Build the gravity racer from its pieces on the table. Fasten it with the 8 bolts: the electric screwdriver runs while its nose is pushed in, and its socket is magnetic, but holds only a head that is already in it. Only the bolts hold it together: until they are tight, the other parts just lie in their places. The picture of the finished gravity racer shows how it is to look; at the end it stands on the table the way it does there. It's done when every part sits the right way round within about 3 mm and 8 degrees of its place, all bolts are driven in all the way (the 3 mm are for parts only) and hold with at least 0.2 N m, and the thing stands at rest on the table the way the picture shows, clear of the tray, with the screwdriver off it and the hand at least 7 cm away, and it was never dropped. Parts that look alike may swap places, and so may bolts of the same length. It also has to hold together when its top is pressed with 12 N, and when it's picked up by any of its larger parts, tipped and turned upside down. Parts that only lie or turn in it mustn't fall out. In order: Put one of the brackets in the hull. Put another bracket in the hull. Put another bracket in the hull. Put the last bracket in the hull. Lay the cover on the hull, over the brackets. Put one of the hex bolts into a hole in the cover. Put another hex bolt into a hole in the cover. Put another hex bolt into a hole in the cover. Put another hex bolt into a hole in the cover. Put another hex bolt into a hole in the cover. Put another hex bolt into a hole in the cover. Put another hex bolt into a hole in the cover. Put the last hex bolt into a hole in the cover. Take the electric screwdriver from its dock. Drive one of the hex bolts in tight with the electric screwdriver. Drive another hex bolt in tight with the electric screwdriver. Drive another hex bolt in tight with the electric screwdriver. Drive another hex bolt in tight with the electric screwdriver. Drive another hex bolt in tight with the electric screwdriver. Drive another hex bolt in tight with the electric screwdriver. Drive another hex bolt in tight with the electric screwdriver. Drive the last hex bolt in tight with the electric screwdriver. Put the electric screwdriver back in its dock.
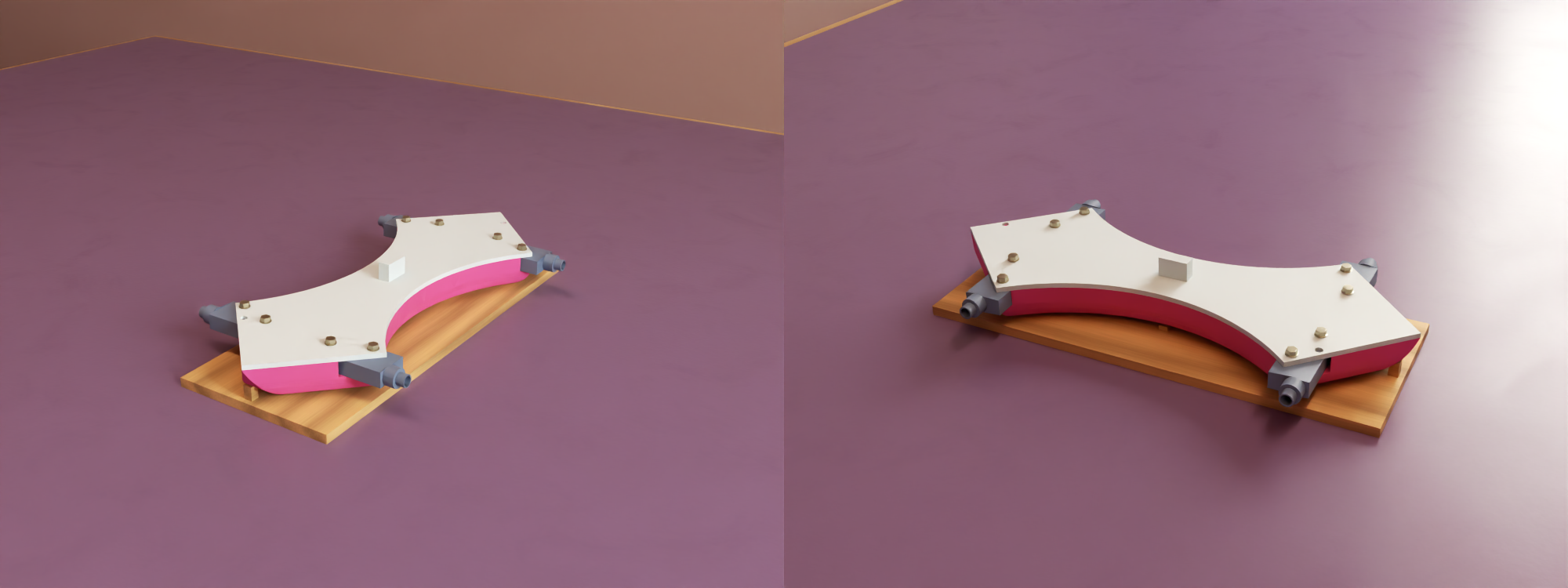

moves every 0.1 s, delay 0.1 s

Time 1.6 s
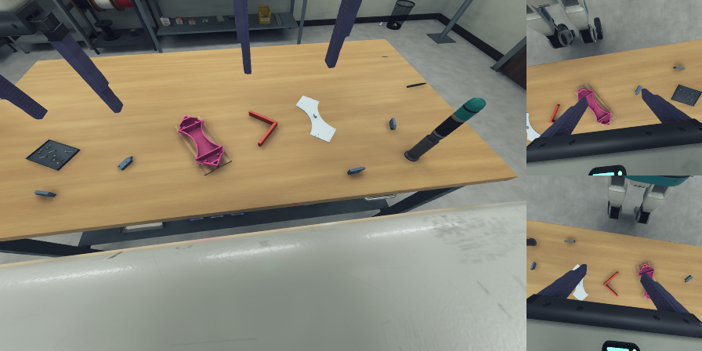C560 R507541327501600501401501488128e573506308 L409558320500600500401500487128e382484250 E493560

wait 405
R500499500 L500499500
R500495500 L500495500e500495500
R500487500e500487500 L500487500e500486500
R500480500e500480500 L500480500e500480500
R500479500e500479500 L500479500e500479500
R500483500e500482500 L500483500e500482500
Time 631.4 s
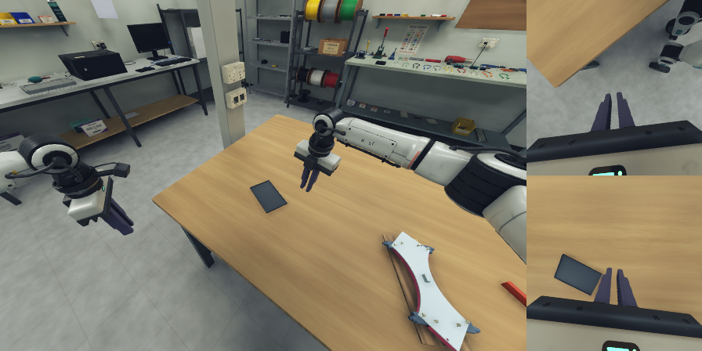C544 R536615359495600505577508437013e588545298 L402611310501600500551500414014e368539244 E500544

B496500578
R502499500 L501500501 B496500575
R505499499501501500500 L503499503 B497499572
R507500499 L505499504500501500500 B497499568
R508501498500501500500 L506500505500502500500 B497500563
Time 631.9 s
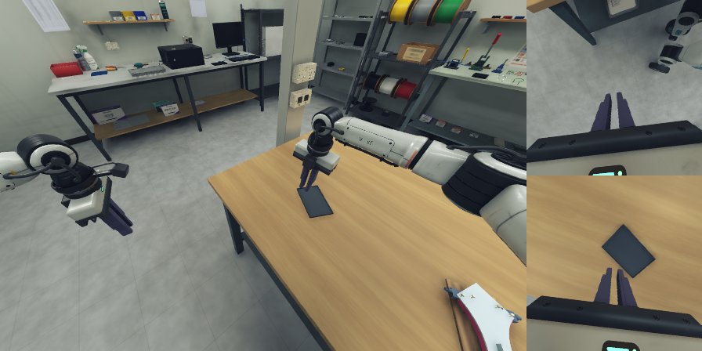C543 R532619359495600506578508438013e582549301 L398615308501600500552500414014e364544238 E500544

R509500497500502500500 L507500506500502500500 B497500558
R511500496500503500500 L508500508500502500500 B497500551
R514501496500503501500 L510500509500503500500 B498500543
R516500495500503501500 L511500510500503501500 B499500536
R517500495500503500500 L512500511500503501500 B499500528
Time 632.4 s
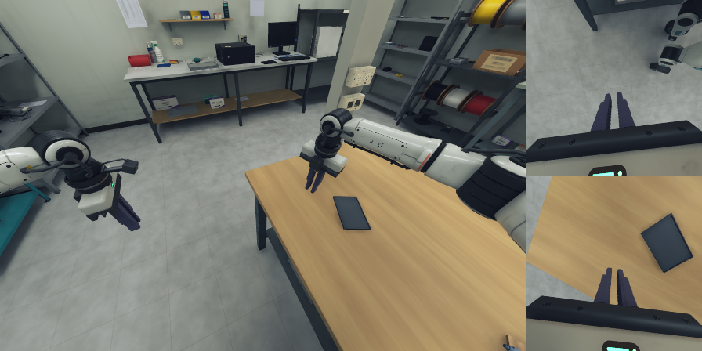C544 R542619358495600506573508432013e593549297 L405615317501600500546500411014e368545251 E500544

R518500495500503500500 L514500511500504500500 B499500519
R519500494500504500500 L515500511500504500500 B499500510
R518500493500504500500 L515500511500504500500 B498500503
R516500494500503500500 L513500510500503500500 B492500500
R511500495500502500500 L509499507500502500500 B483500500
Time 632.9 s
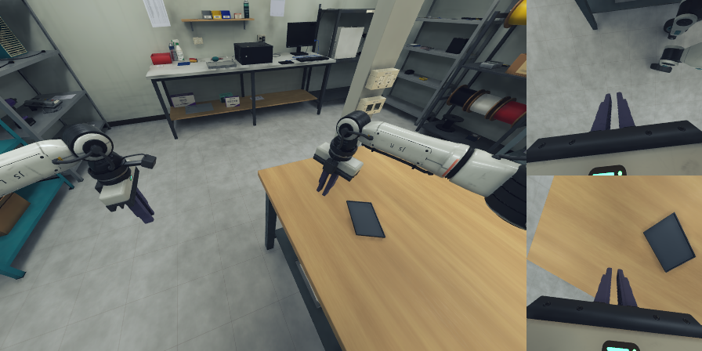C544 R554621353495600506567508426013e601551289 L414617324501600500537500407014e372548262 E500544

R506499496 L504499502 B473500500
B464500500
L500500499501500500500 B456500501
B449500501
B444500500
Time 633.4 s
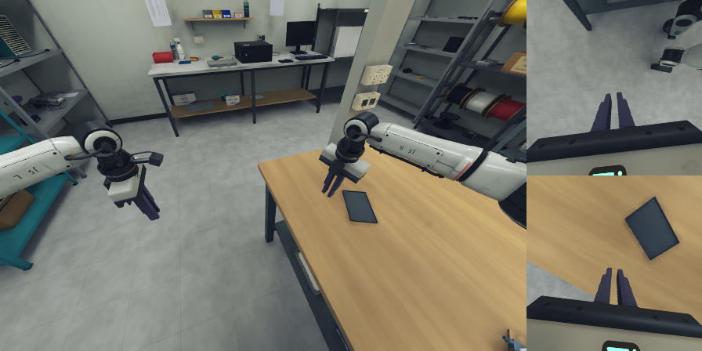C544 R559623350495600506566508425013e606552286 L418619324501600500536500407014e376551263 E500544

R501499499 L501499500 B439500500
B436500501
R500500500 L500499500 B434500501
L499500500 B433500500
R500500500 B434500500
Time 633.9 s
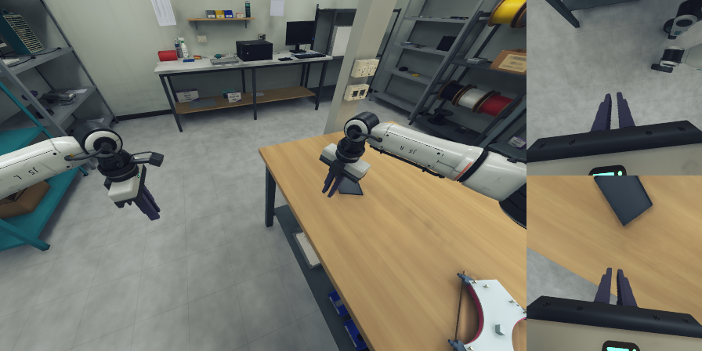C544 R557623347496600507566508425013e604553282 L416619322501600500535500406014e374551260 E500544

L500500500 B437500501
B440500501
B445500500
B451500500
B458500500
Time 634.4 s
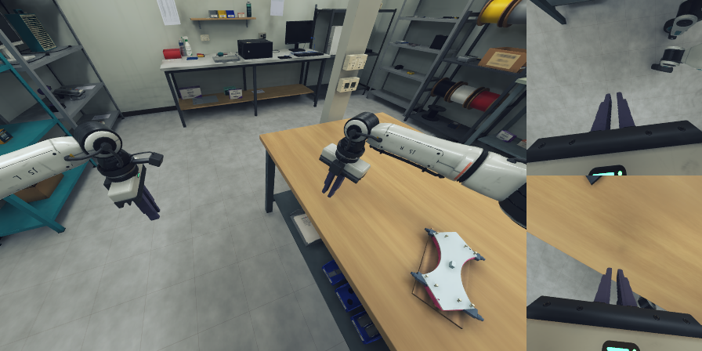C543 R559621355496600507566508425013e606551290 L418618329501600500536500407014e376550267 E500544

B466500500
B475500500
B484500500
hold
R501501500499501500500 L501501501 B502500496
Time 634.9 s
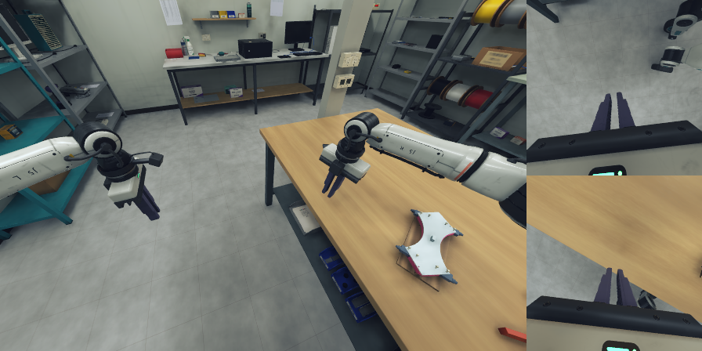C544 R556619350496600507566508425013e603549286 L415615324501600501536500407014e373548263 E500544

R506501499499502500500 L505501504500501500500 B507500487
R513501495500503500500 L511500508500503500500 B512500476
R519501491500504500500 L516499511500504500500 B517499465
R521501491500504501500 L519500513499505500500 B521499456
R520501491500504501500 L518501512499505500500 B525499448
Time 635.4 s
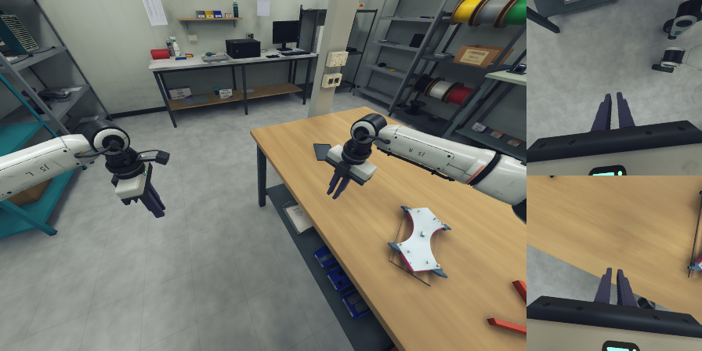C544 R565624349496600507561508421013e610554283 L423620330501600501531500405014e378553270 E500544

R518500491500504500500 L516500510500504500500 B528498440
R516500492499503500500 L514500509501503501500 B531498434
R514500493499503500500 L513500508501503501500 B534498429
R511500494 L510500506500503500500 B536498426
R508500495500502500500 L508500505 B538497424
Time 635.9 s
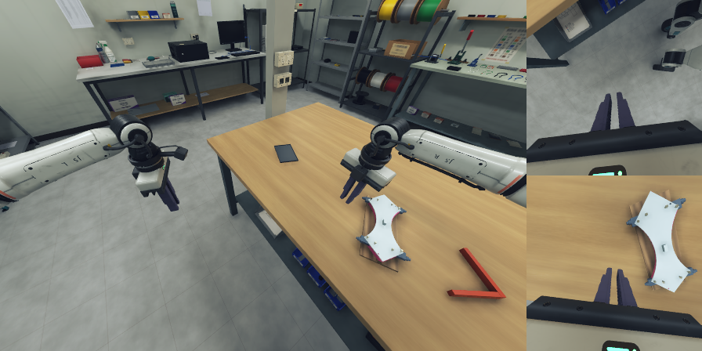C544 R575620346496600507554508416013e617549278 L432616340500600500522500402014e384550282 E500544

R507501496 L506500504500501500500 B538497422
R504501497 L505500502 B537497423
L501500500 B536497425
R498499501 L497499499e497496498 B535498429
R495500503 L495500498501499500500 B532498434
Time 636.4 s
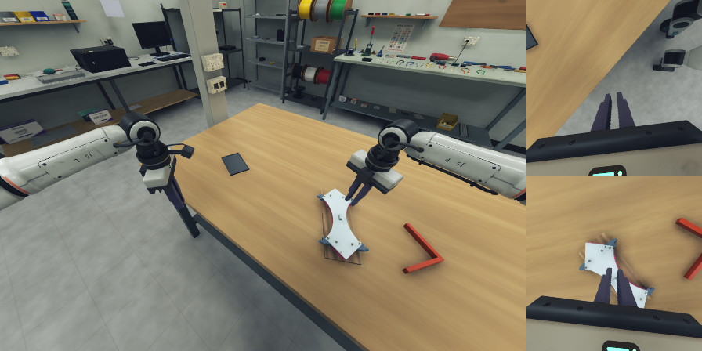C544 R581621341496600507552508415013e621550272 L438617339501600499519499402014e389551283 E500544

R492500504500498500500 L493500495501498500500 B529498440
R490499505500497500500 L491499493500498500500 B525499447
R488500507500497500500e490497510 L489499493500497500500 B521499455
R485500508500497499500 L486501492500497500500 B517499464
R483499509500497499500 L485500490500496500500 B513500474
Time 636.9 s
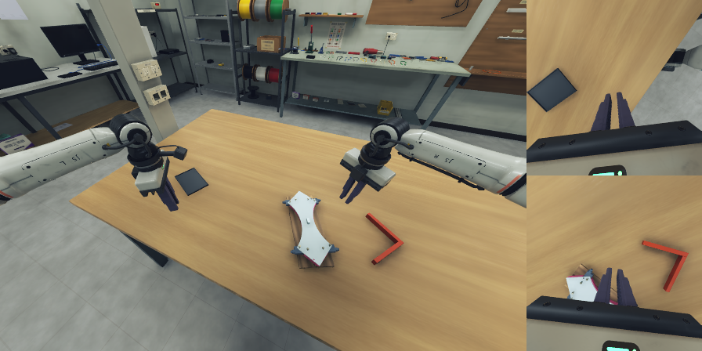C544 R573620344496600507556508417013e615549277 L431616336500600500524500403014e383548280 E500544

R481500509500496500500 L483500489500496499500 B508500484
R478499510501495500500 L481499488501496499500
R480499509501496500500 L483499487500496500500
R485499506500497500500 L487500490500496500500
R491500504500498500500 L493501495
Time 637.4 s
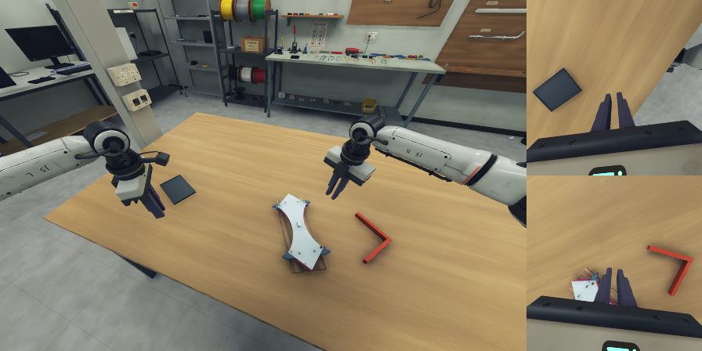C544 R559619351496600506564508424013e604548286 L418615328501600500534500406014e374546266 E500544

L497500498
R500500501
L500500500
hold
hold
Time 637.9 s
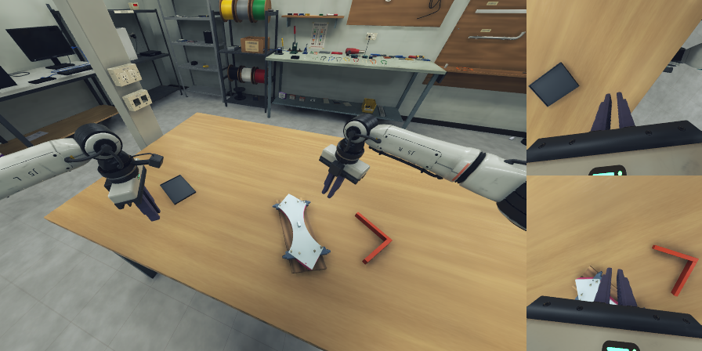C543 R558619352496600506565508424013e604548287 L416615327501600500535500406014e373546266 E500544

hold
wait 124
R501499500500500500540
R506495498500500500540
R514488496500500500540
R525480494500501500540
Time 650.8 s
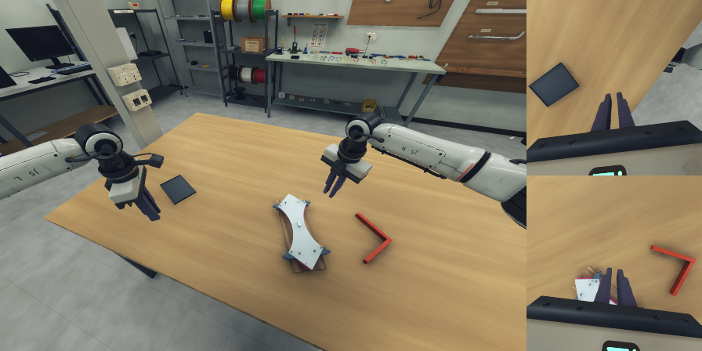C544 R561616351496600506565508424025e606547285 L417615327501600500535500406014e373546266 E500544

R532473492499501500535
R536469492499501500500
R538467492499501500500
R538467491499502500500
R538469490
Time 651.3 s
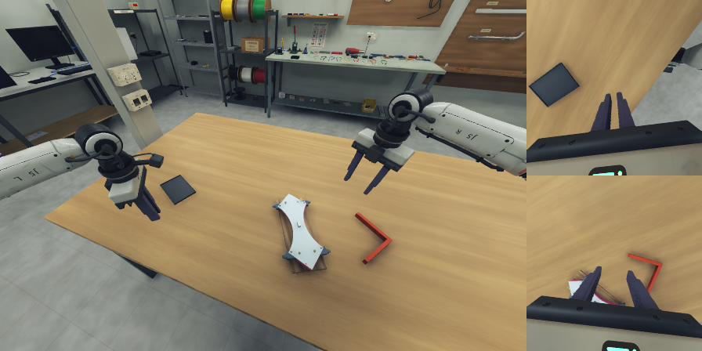C543 R578601347496600506563507423060e615541278 L416615327501600500535500406014e373546266 E500544

R539471488499501499500
R539473486499501499500
R540474483499501499500
R541476480499502499500
R541480478
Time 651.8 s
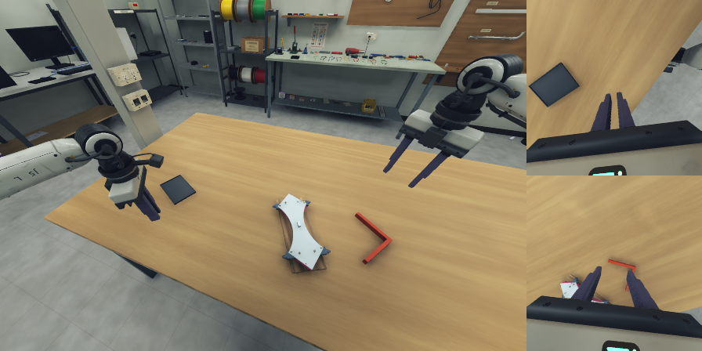C544 R600585339497600505561506421060e624536268 L416615327501600500535500406014e373546266 E500544

R541483476499501500500
R541485474499501500500
R541487472499501499500
R540490471499502499500
R540492470
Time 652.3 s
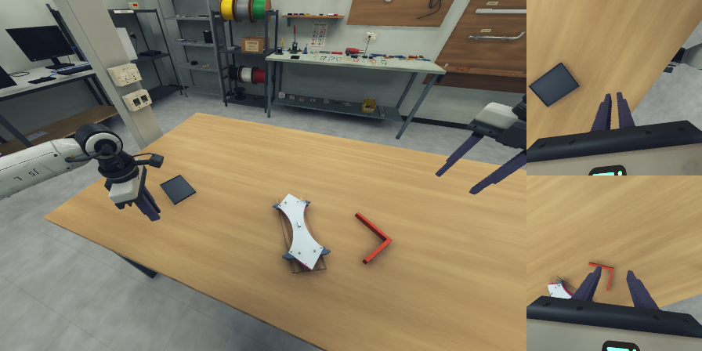C543 R623577325497600504559505420060e632533253 L416615327501600500535500406014e373546266 E500544

R541495468499501500500
R541498467499501500500
R539500467499502499500
R537500466
R537499465499501499500
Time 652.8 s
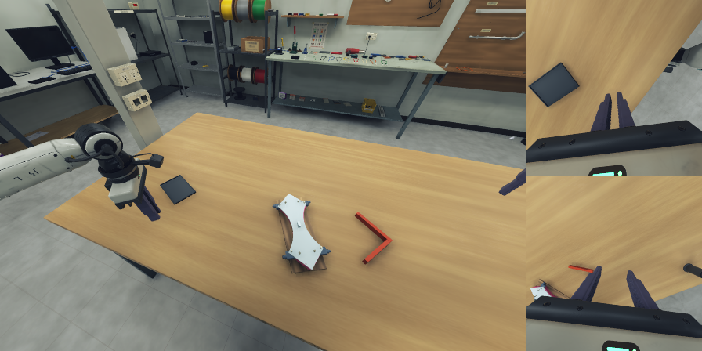C543 R647575304497600503557504418060e636533233 L416615327501600500535500406014e373546266 E500544

R537498464499501500500
R536499464499502500500
R536501463
R535501462499501499500
R533500460499501499500e499504479
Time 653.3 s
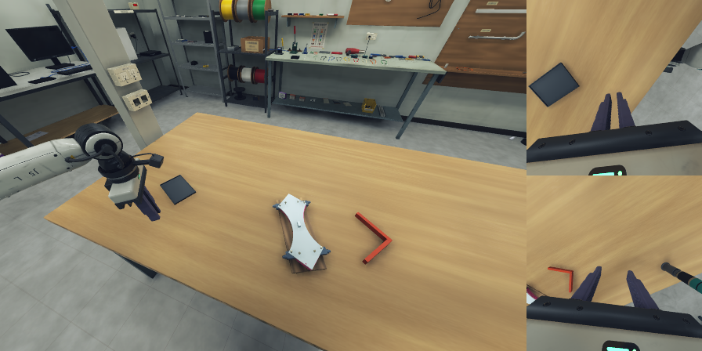C543 R665575286497600502555503417060e637533222 L416615327501600500535500406014e373546266 E500544

R530498459499502499500
R529498459
R526501457
R524503455499501499500e495490474
R523502455499502499500e493483474
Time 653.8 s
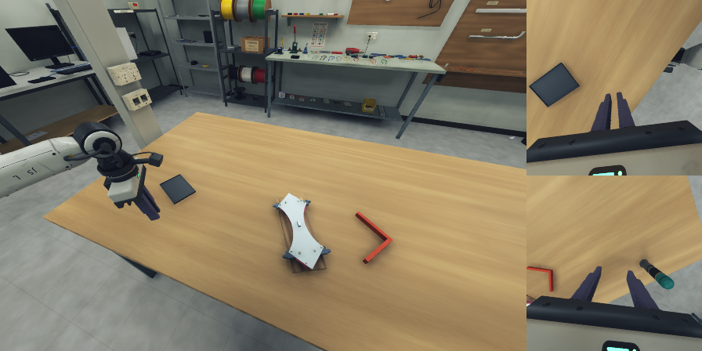C544 R682576259498600501553502415060e634534207 L416616328501600500534500406014e373547266 E500544

R522502455e492479477
R520501455499501500500e491481479
R518500455500502499500
R516506457500502499500
R514510463
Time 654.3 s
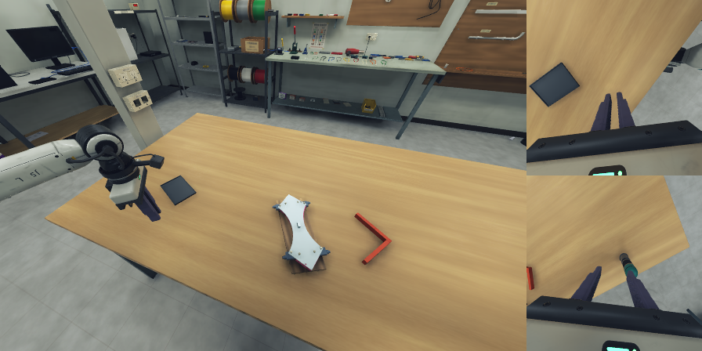C544 R693577234499600501550501414060e631525196 L416616327501600500535500406014e374546266 E500544

R510510476
R505508486
R502505494
hold
hold
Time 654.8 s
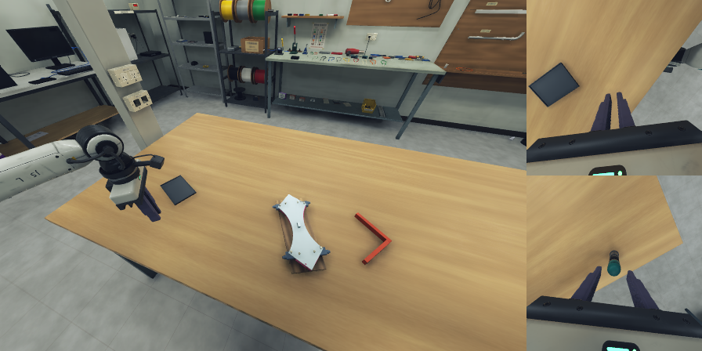C543 R696581227499600500550501414060e630526193 L416616327501600500535500406014e373546266 E500544

hold
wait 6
R500506500
R500514500
R501522501
R501529501
